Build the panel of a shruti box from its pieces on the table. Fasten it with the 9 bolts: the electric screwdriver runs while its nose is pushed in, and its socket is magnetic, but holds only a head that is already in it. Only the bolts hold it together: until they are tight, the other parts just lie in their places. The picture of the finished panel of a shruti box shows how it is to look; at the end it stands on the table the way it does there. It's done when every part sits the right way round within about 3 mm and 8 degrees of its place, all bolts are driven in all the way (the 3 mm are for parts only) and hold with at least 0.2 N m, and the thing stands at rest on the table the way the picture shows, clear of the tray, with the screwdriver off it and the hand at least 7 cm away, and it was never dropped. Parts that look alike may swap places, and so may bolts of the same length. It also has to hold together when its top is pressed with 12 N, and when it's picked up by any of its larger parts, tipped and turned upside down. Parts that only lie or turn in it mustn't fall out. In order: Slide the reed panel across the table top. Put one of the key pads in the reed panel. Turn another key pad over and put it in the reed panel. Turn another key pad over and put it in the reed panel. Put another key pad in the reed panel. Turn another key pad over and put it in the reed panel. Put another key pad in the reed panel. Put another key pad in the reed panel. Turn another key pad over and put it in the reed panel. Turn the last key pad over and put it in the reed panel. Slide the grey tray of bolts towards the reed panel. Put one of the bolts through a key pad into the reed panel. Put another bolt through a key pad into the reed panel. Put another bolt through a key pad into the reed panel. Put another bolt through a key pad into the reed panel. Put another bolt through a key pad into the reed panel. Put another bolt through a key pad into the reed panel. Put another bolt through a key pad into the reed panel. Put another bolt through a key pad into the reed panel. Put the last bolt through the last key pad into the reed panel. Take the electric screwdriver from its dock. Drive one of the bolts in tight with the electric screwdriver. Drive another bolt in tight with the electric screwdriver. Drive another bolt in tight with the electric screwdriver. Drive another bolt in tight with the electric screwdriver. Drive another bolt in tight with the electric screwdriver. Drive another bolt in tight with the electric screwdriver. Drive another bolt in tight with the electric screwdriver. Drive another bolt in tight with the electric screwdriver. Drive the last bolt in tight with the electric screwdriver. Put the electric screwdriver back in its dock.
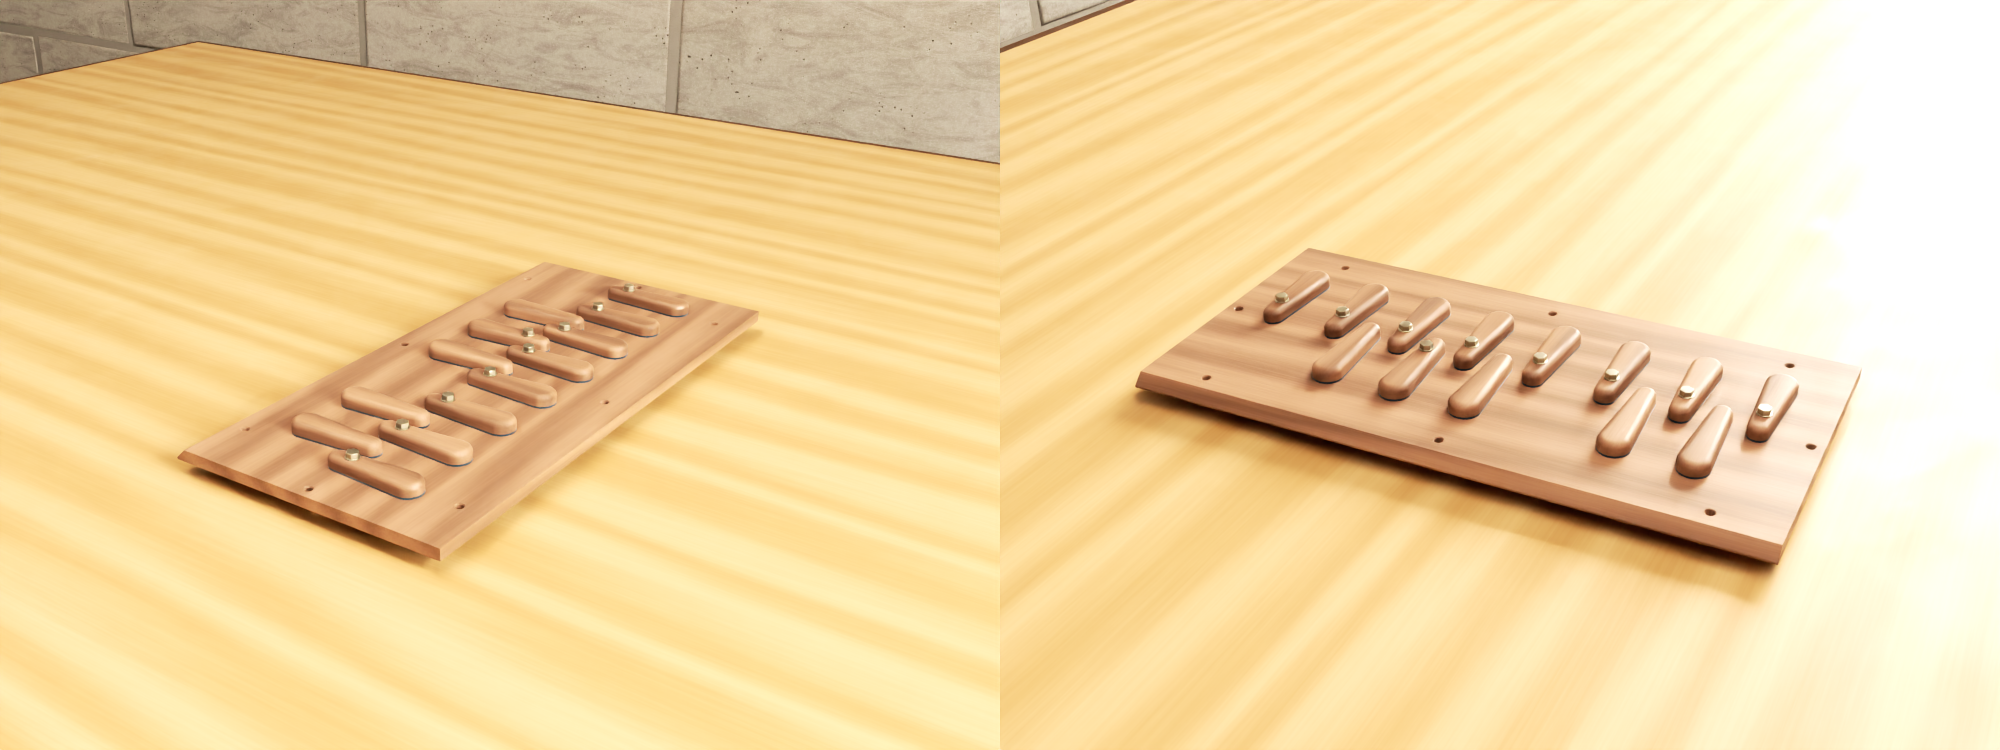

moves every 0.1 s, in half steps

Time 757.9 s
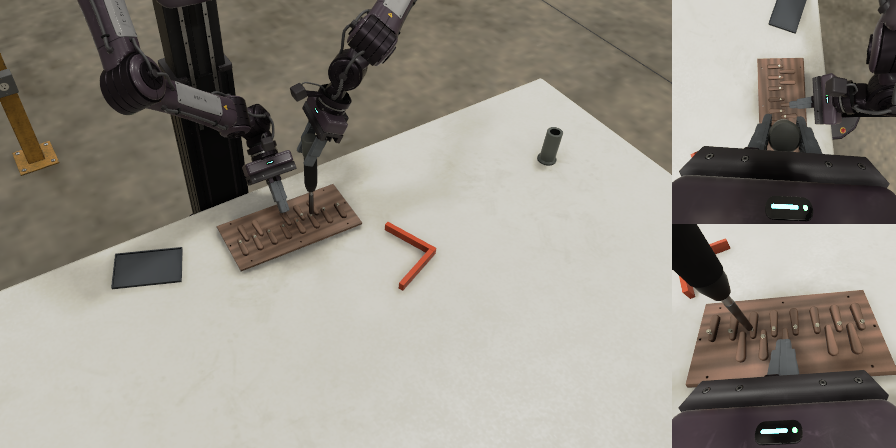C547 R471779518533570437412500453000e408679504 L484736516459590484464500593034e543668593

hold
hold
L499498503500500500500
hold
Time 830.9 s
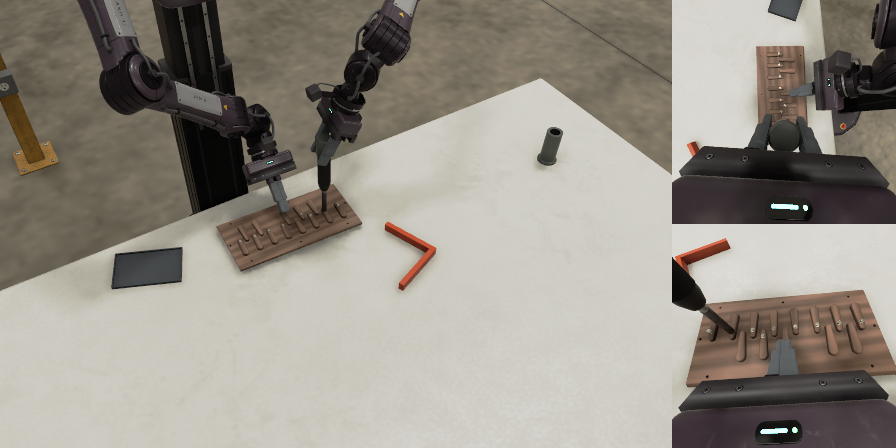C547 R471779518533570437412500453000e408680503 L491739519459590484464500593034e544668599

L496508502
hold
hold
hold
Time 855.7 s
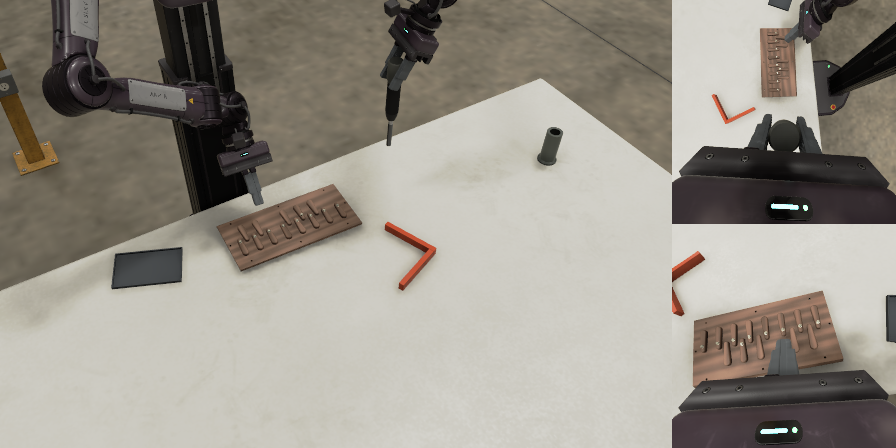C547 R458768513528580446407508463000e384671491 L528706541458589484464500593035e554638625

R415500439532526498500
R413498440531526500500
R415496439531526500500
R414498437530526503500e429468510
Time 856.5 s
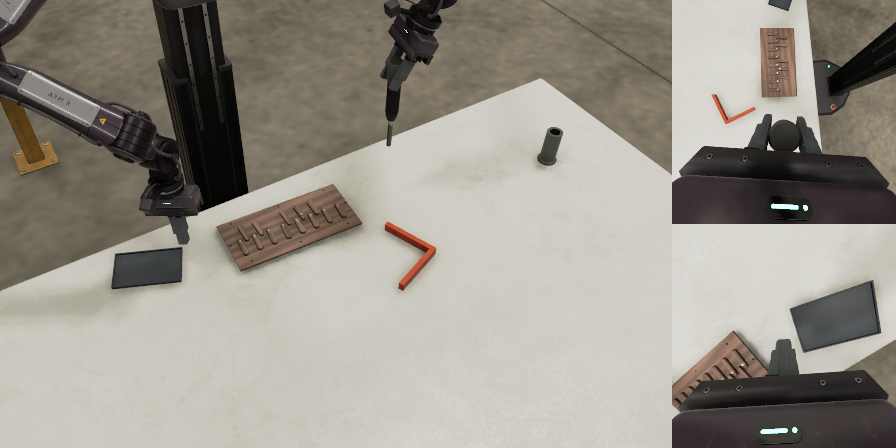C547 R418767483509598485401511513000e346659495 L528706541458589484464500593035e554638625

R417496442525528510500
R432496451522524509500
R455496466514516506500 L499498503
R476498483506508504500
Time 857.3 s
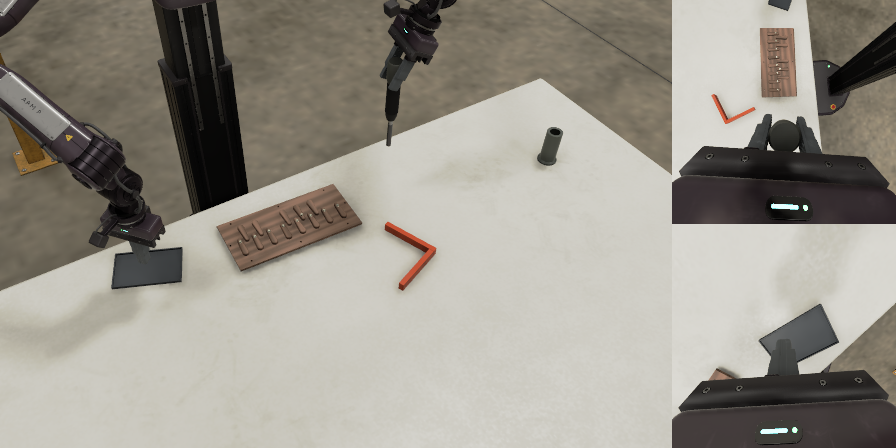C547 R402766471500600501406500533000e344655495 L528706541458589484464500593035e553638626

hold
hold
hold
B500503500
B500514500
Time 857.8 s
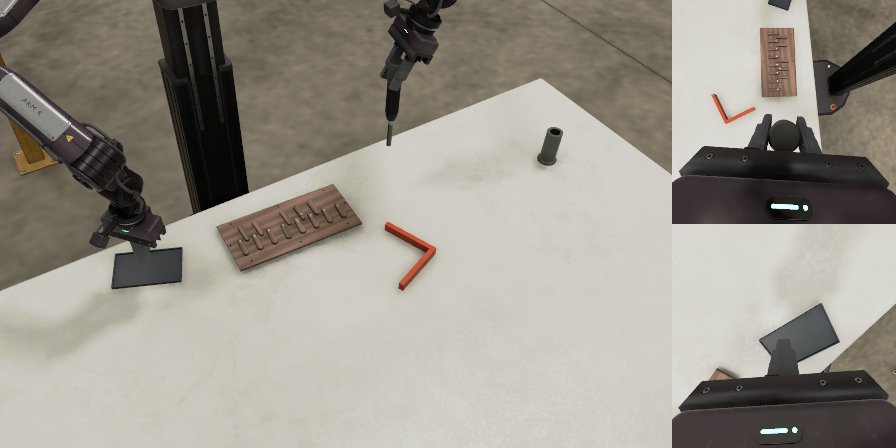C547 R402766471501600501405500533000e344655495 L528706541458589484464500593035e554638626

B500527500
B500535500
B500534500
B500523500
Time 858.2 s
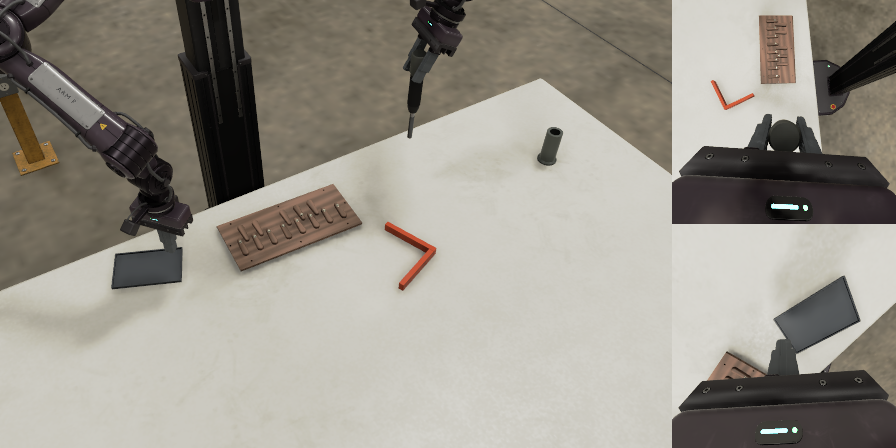C547 R416766479500600501405500533000e356656502 L543707549458589484464500593035e565638633

hold
hold
hold
hold
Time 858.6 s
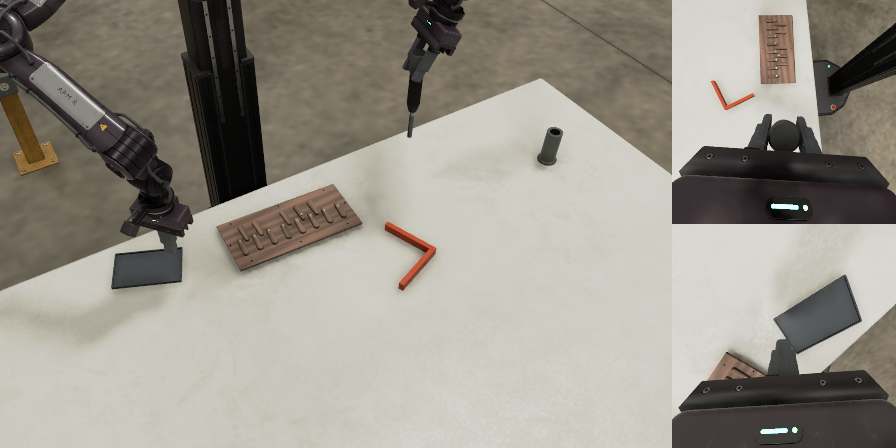C547 R414767478501600501406500533000e357655503 L539706547459590484465500594035e567638633

hold
hold
hold
hold
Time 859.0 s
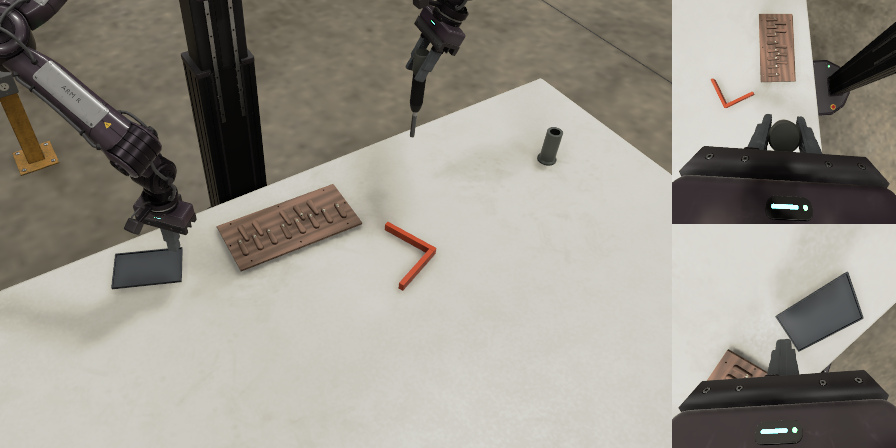C547 R416766479500600501405500533000e358656503 L542706549458589484464500593035e567638634

hold
hold
hold
hold
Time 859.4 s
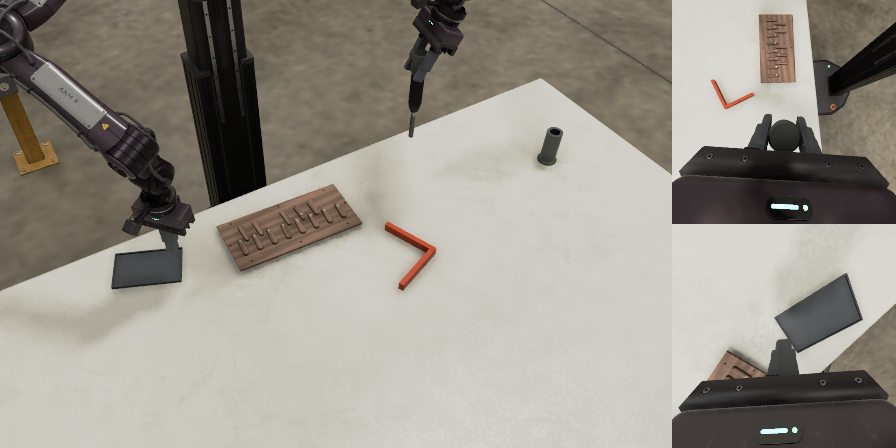C547 R415766479500600501406500533000e357655503 L541706548458589484464500593035e567638633

hold
hold
hold
hold
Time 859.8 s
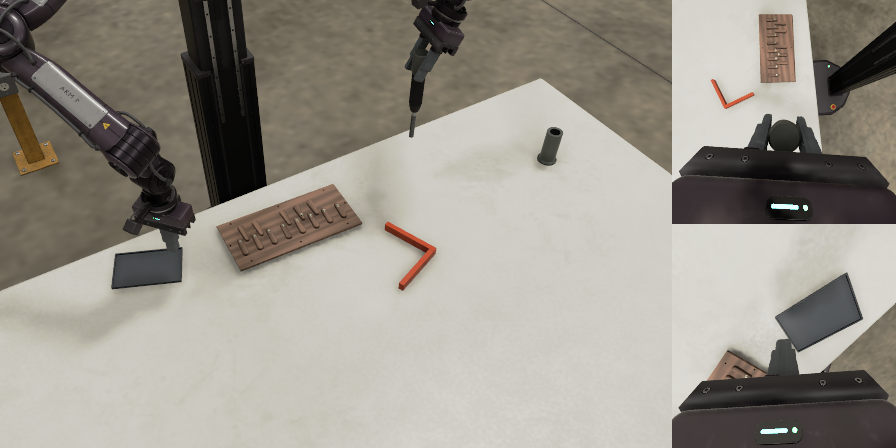C547 R415766479500600501406500533000e357655503 L541706549458589484464500593035e567638633

hold
hold
L507500505
L522504509
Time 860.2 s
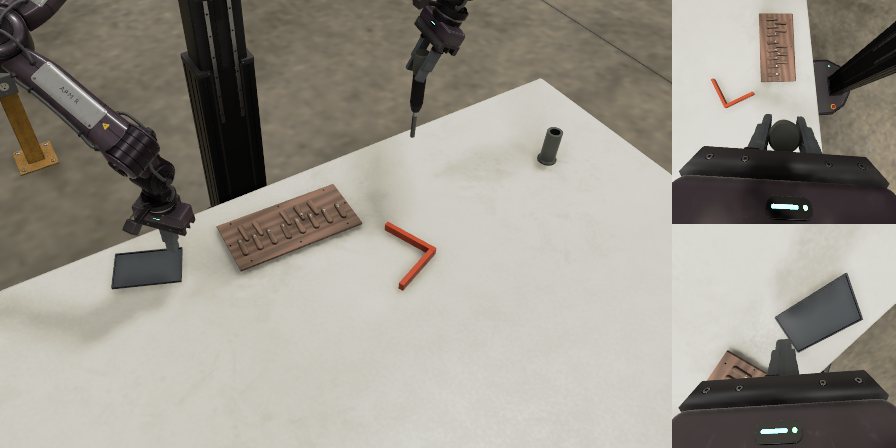C547 R415766479500600501406500533000e357655503 L543707549458589484464500593035e567638634

L546508513
L574514520e501492497
L589516524500498500500
L591512523501492497500
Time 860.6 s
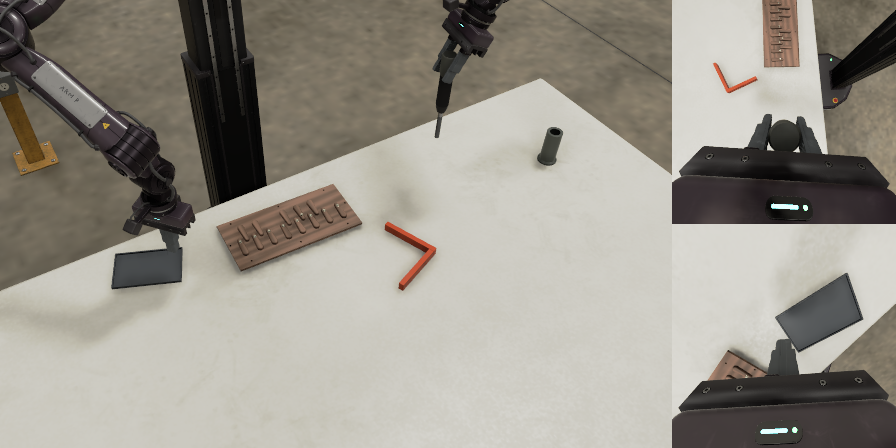C547 R416766479500600501406500533000e358655503 L560710553458589483463500593035e567637634

L581510521503484496500e503492496
L570504515504474494500
L562498512505466493500
R498498501 L559498516505464493500
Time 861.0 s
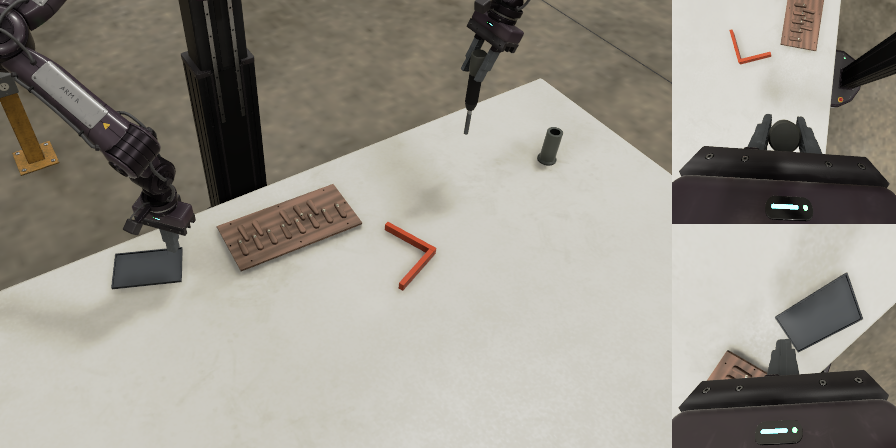C547 R415766479500600501406500533000e358655503 L576712556466591478444499583035e567635636

L559498516504464494500
L560498513503464496500
L562496512503464496500
L562496512502466495500
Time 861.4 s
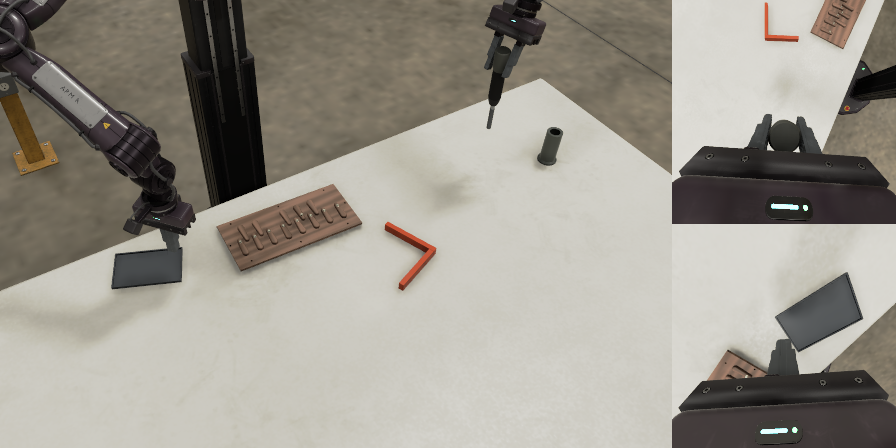C547 R416766479500600501406500533000e358655503 L590712559475593472424499564035e566634638

L560496513500466496500
L558496514499464498500
L558496514499464498500
L560496513498464496500
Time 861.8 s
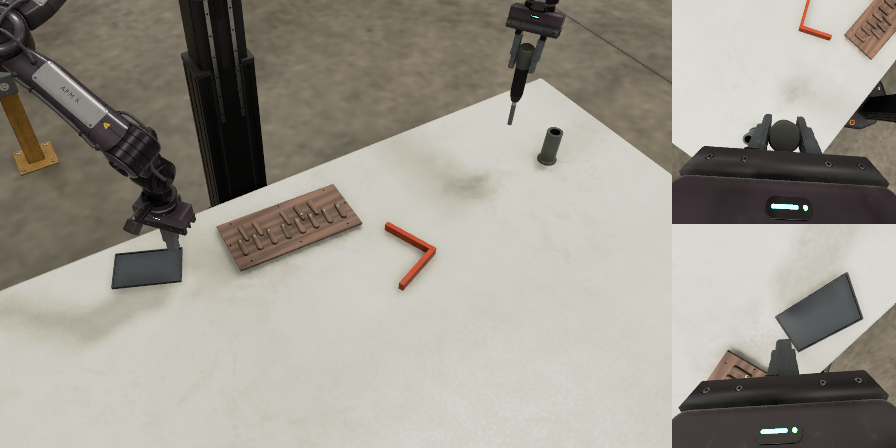C547 R416766479500600501406500533000e358655503 L604712562485593466409500541035e566634640

L560494513498464496500
L560494513497464499500
L560494513496464500500
L558494514496464500500
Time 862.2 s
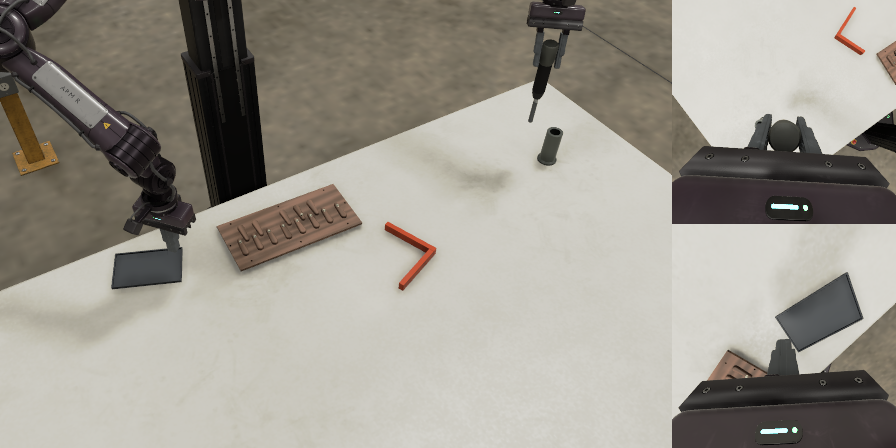C547 R416766479500600501406500533000e358655503 L617712564494592462402501518035e566634640

L559494516496464500500
L560494513493466499500
L553496512493468499500
L543498510494470501500
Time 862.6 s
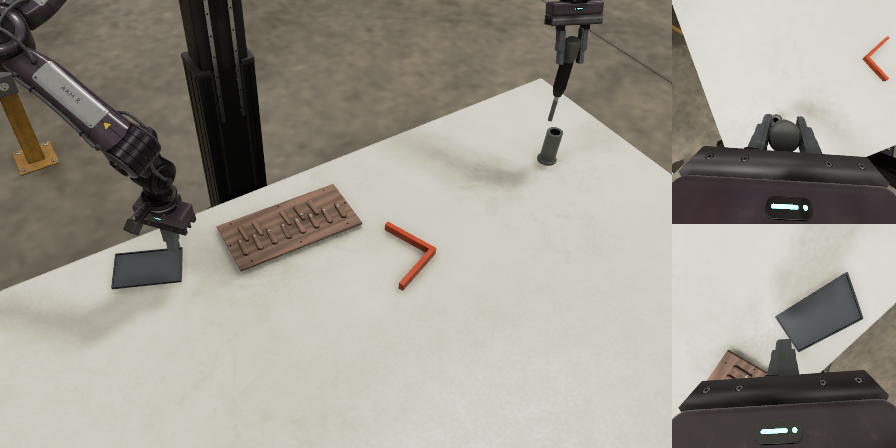C547 R416766479500600501405500533000e358655503 L632712567506590457401501488035e566635638

L530504508494478501500
L516512506
L506512504
L498504501
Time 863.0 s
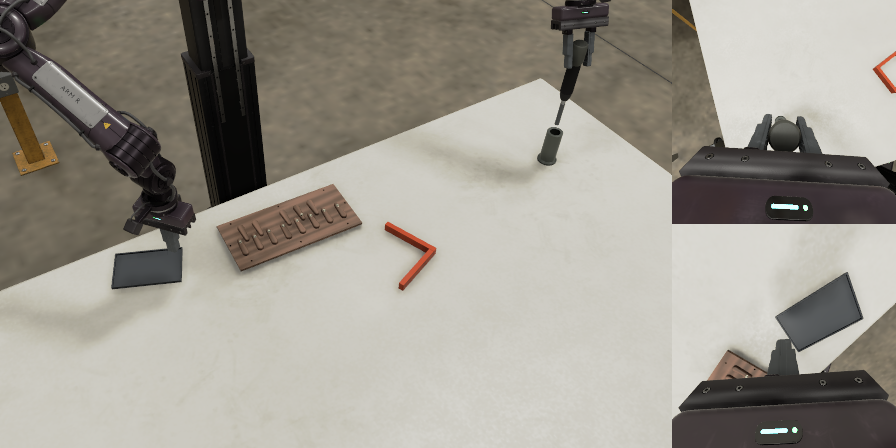C547 R416766479500600501406500533000e358655503 L636715568508589456402500482034e566637636

hold
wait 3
L496496502
hold
hold
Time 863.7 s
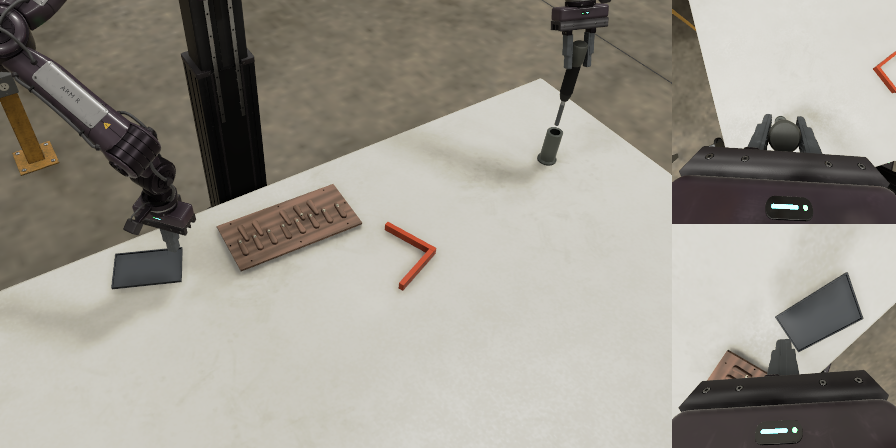C547 R416766479500600501406500533000e358655503 L636715568508589456402500482034e566637636

hold
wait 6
L496504502
L498516501
L497532499
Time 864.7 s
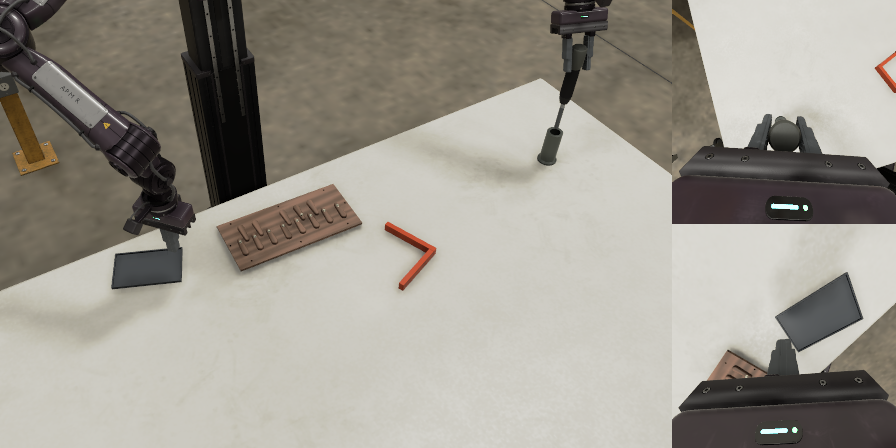C547 R416766479500600501406500533000e358655503 L636718568508589455402500482034e567638636

L496546500
L496558502
L498566505
L495560504
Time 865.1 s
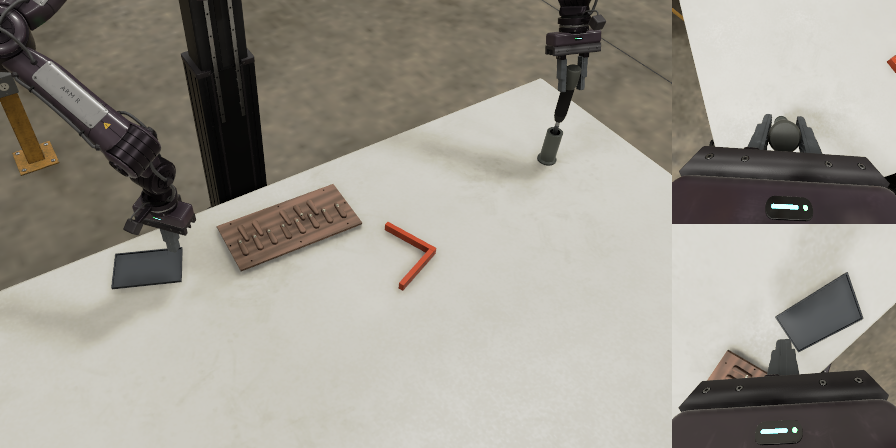C547 R416766479500600501406500533000e358655503 L636732568508589456402500482034e567643631

L495542503
L495522503
hold
hold
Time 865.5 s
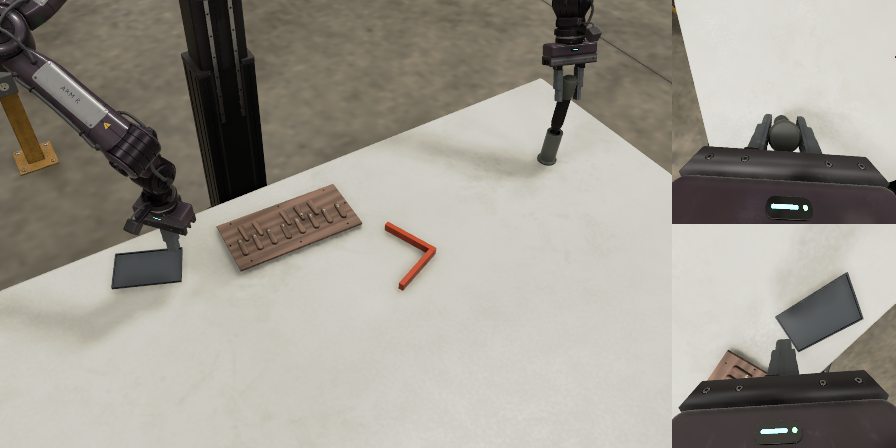C547 R416766479500600501406500533000e358655503 L636738568508589456402500482034e566646629

hold
hold
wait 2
L496496500
L496502500
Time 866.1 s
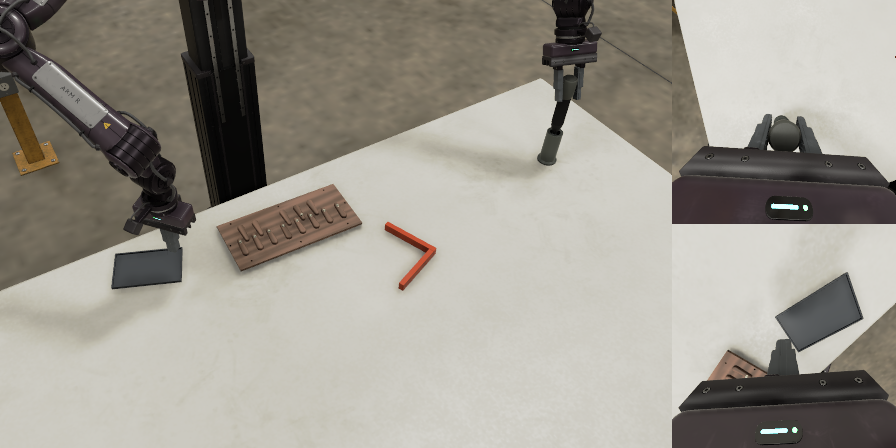C547 R416766479500600501406500533000e358655503 L636738568508589456402500482034e566646629

L496506502
L496506502
L496506500
L496506500e501500488
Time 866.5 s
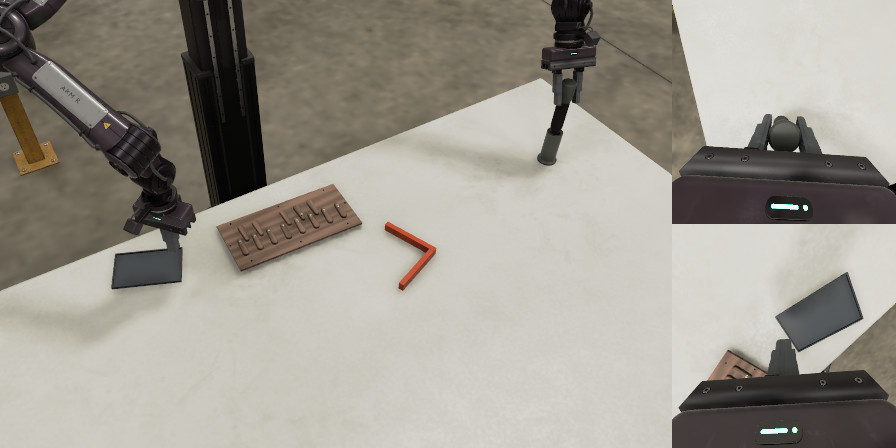C547 R416766479500600501406500533000e358655503 L636740568508589456402500482034e566647627

L496504502
L497502504500498500500
L495502504
hold
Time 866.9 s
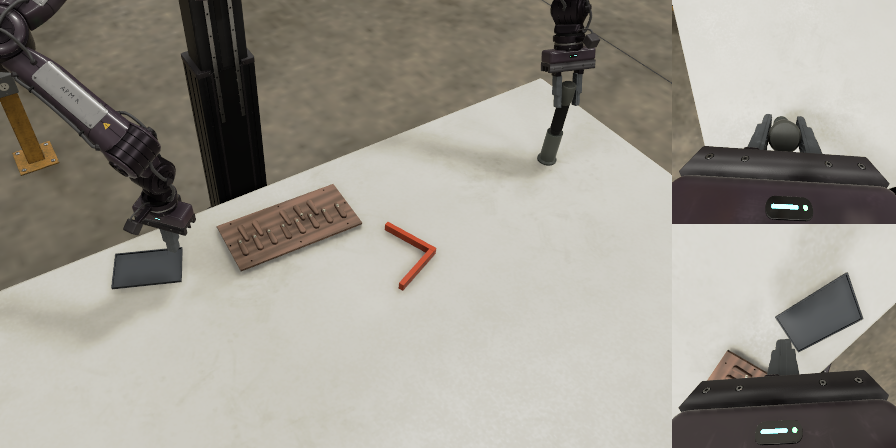C547 R416766479500600501406500533000e358655503 L636741568508589455402500481034e566647627

hold
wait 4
L495500503502500499528
hold
hold
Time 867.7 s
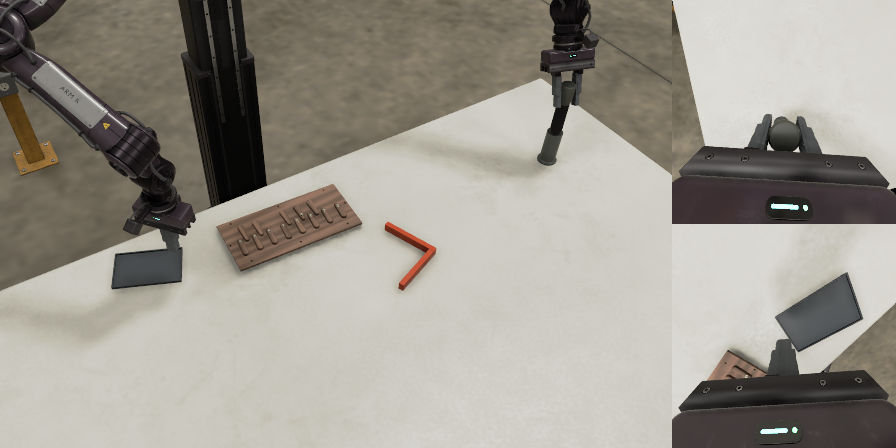C547 R416766479500600501406500533000e358655503 L636741568509589455402500481034e566647627

hold
hold
hold
L496494502
